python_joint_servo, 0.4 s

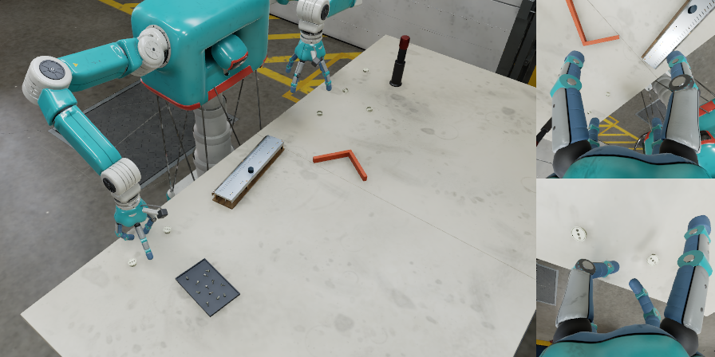R joints 41 107 -69 100 -76 58 -68, 321 -600 64, 0 1 -100, -34 -94 -1, 23, tips 0 -21 121, 91 0 113, 0 16 120, -92 0 112. L joints 101 28 -63 89 -79 101 -7, 419 12 279, 0 0 -100, 0 -100 0, 126, tips 0 73 123, 73 0 123, 0 -73 123, -73 0 123. Torso joints 386. Base. Camera 1112 -1037 1091, -45 56 -70, 78 63 0
right.servo_j([0.713, 1.874, -1.199, 1.754, -1.320, 1.010, -1.187])
right.gripper.move(0.023)
right.move_thumb(0.000, -0.021, 0.121)
right.move_index(0.091, 0.000, 0.113)
right.move_middle(0.000, 0.016, 0.120)
right.move_ring(-0.092, 0.000, 0.112)
left.servo_j([1.769, 0.497, -1.107, 1.546, -1.372, 1.766, -0.119])
left.gripper.move(0.126)
left.move_thumb(0.000, 0.073, 0.123)
left.move_index(0.073, 0.000, 0.123)
left.move_middle(0.000, -0.073, 0.123)
left.move_ring(-0.073, 0.000, 0.123)
torso.move(0.386)
base.move(0.000, 0.000, 0.000)

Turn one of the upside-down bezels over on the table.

right.servo_j([0.677, 1.850, -1.217, 1.610, -1.258, 0.992, -1.367])
right.gripper.move(0.037)
right.move_thumb(0.000, -0.025, 0.123)
right.move_index(0.096, 0.000, 0.108)
right.move_middle(0.000, 0.025, 0.123)
right.move_ring(-0.097, 0.000, 0.108)
